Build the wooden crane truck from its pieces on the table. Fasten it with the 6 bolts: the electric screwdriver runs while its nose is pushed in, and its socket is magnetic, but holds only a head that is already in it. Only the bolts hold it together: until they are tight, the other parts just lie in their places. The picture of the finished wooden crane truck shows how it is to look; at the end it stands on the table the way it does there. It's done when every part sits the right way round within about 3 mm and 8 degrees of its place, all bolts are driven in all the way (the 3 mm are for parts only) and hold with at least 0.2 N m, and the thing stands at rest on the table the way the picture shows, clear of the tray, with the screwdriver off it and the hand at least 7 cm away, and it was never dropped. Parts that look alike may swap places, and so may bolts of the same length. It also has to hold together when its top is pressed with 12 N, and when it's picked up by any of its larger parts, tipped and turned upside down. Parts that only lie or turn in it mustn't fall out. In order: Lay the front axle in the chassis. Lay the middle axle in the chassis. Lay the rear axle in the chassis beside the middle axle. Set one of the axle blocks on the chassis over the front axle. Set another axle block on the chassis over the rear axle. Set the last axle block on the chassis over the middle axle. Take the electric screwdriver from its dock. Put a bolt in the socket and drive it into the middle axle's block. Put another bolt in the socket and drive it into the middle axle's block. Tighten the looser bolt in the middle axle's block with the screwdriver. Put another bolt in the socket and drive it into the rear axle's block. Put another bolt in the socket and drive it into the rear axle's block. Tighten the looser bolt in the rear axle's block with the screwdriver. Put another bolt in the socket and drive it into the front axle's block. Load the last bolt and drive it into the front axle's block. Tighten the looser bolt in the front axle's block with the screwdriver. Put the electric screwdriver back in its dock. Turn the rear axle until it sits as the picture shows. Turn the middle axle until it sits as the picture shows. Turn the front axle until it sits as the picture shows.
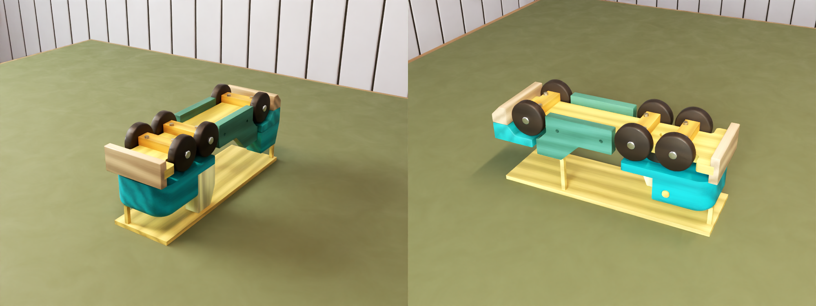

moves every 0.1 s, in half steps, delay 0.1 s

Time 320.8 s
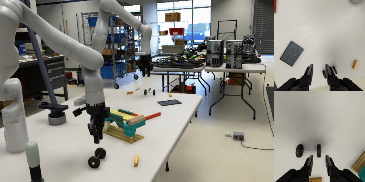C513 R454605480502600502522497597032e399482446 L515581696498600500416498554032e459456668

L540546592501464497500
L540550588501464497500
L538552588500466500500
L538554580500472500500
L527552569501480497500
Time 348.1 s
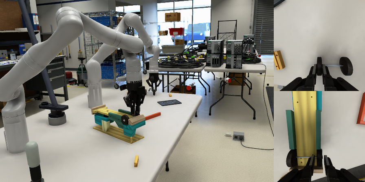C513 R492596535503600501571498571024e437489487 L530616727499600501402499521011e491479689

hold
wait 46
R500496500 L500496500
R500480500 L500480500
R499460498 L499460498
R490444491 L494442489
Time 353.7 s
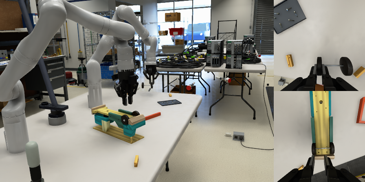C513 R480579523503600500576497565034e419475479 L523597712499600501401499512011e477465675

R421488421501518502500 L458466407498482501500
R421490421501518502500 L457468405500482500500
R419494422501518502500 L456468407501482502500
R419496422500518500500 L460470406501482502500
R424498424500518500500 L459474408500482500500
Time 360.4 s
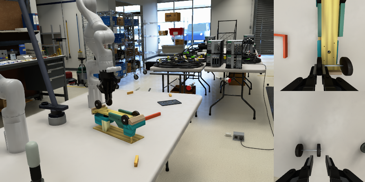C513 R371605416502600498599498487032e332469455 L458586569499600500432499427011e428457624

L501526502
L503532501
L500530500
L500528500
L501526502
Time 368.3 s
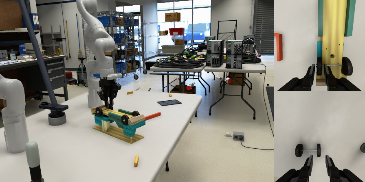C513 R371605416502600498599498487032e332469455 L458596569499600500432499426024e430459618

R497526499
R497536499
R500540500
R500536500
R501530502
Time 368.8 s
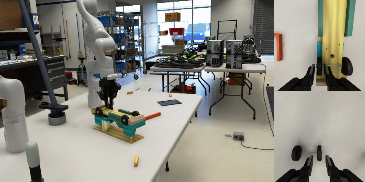C513 R370613416502600498599498487032e333473449 L458596569499600500432499426024e430459618

R498516501
R500506500500498500500
hold
hold
hold
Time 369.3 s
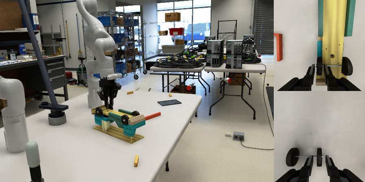C513 R370617416502600498599498488032e333474447 L458596569499600500432499426024e430459618

R500500500500500500468
hold
hold
hold
hold
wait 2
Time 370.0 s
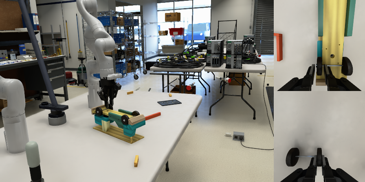C513 R370617416502600498599498488011e333474447 L458596569499600500432499426024e430459618

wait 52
R500488500 L500488500
R500470500 L498470501
R504458505500502500500 L504452505
R508458516 L511444515
R520460535500508500500 L527446537500498500500
R536460557500518500500 L545458563501494502540
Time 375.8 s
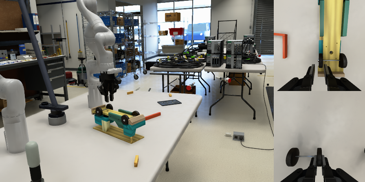C513 R371608418502600498599498486011e333468456 L460585572499600500432499426024e429455629

R549462576500530500500 L555472583501490502540
R552466586500538500500 L559482586502490499540
R552470586502542499500 L558490584502488499540
R553474581502544499500 L557494582500488500500
R552478578502544499500 L555496581500488500500
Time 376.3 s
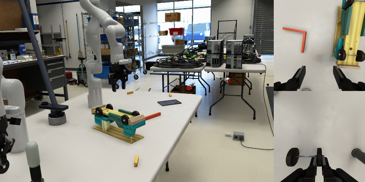C513 R383600437501600497591498460011e344459470 L473579591499600500439499421077e431452640

R549480576502542499500 L553498577502488499500
R548480574502540499500e543478566 L553500575502490499500
R548480573500538500500 L552502573502490499500
R547480571499538498500e536484568 L550504572500490500500
R545484569501536497500e529488562 L546504569500490500500
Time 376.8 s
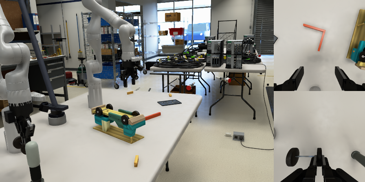C513 R398593459500600497567498426011e358452490 L489579613499600500448499415076e434451646

R542484562502532499500 L542504562502490499500
R537486559502530499500e512496536 L538504557502490499500e513504489
R536488557502530499500 L538504557502492499500
R536490556502528499500 L537504553500492500500
R534488552500526500500e508498523 L536506551500492500500
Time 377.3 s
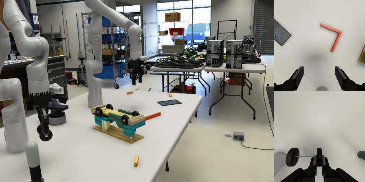C513 R409590476499600498541498409011e361450500 L500580629498600500455499411076e438452645

R532488552500526500500 L534508552500492500500
R532488552500528500500 L534508552500492500500
R534490552500528500500e508500512 L536506551502492499500
R532490552502528499500 L534508552502494499500
R532490552502526499500 L534508550500494500500
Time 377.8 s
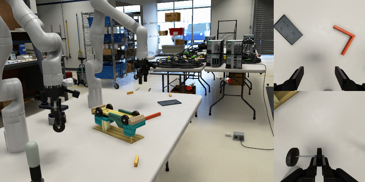C513 R418587489498600497517498401011e364450504 L509582643498600500461499408076e447454643

R532490552500526500500e513500508 L534508552500492500500
R534492552500528500500 L536508551499492498500
R535490554502528499500 L537510553500492500500
R533490554502528499500e520502510 L537508553500492500500
R534492556500528500500 L535510554500492500500
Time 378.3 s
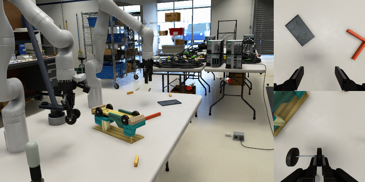C513 R427584503498600498492498400011e368450505 L519584657498600500468499405076e458457643

R536492557500528500500e527502516 L537510553499492498500
R538492557500528500500 L539510552500492500500
R539492559502530499500e530504521 L541512558502492499500
R540492562500532500500 L542514562500492500500
R543492564500534500500e532506533 L543514566500490500500
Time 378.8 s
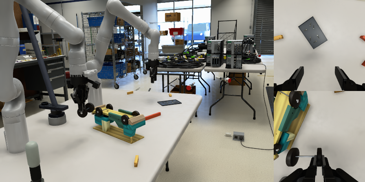C513 R437582518497600499465498406011e376451510 L529587672498600500475499403076e471463646

R545494569500536500500 L546516567499490498500
R546494573500538500500e536510549 L548520568500490500500e562536521
R550496578500536500500 L553522575500488500500
R553500581500532500500 L559526581500488500500
R548506574502524499500 L559530588499488498500
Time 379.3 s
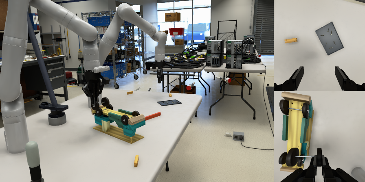C513 R448580535497600499438498422011e385454520 L541591688498600499484499401076e485470651

R536516557502512499500e536518538 L560532585499488498500
R522524533501504497500 L559534588502486499500
R509530514 L557542582500488500500
R501524502 L547552571499492498500e555566549
L536556556
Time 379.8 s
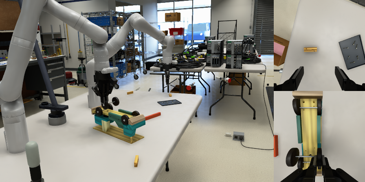C513 R456585548497600500429498429011e394458529 L556601711498600499495499400076e503486666

R499500498500500500500 L521554531
L510544511
L503528501
L499510498502498499500
R500500500
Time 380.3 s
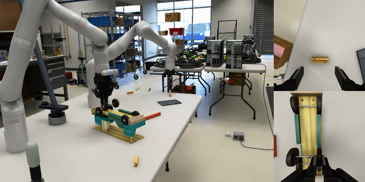C513 R456586547497600500429498429011e395458529 L561613719498600499497499400076e510496672

hold
L501500502
hold
hold
hold
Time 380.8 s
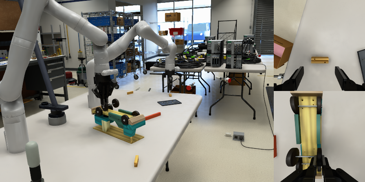C513 R456587547497600500429498429011e395458529 L562613719498600499498499400076e510496671

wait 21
R500502500
R500514500
R498528501
R498534501
R501530502
R501528502
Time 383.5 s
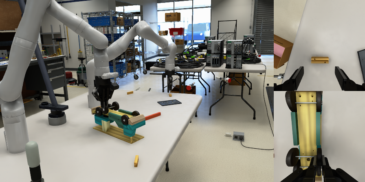C513 R456591547497600500429498429011e397459530 L562613719498600499498499400076e510496672

R500524500
hold
R500504500
hold
hold
hold
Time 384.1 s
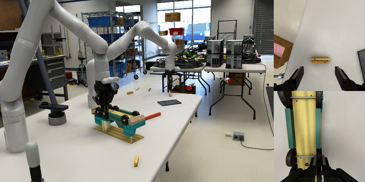C513 R456596548497600500429498429011e400461531 L562613719498600499498499400076e510496672

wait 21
R500502500500500500514
R500502500500500500513
hold
hold
hold
hold
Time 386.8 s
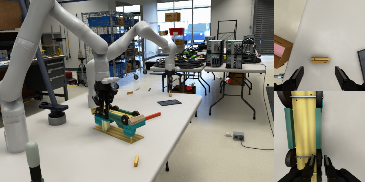C513 R456596548497600500429498429024e400461531 L562613719498600499498499400076e510496672

hold
hold
hold
hold
hold
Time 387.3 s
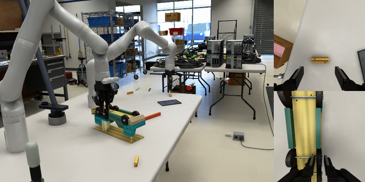C513 R456596548497600500429498429024e400461531 L562613719498600499498499400076e510496672

hold
hold
hold
hold
hold
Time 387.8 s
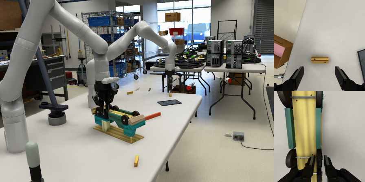C513 R456596548497600500429498429024e400461531 L562613719498600499498499400076e510496672

hold
hold
hold
hold
hold
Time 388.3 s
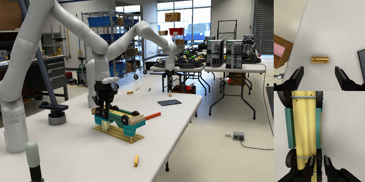C513 R456596548497600500429498429024e400461531 L562613719498600499498499400076e510496672

hold
hold
hold
hold
hold
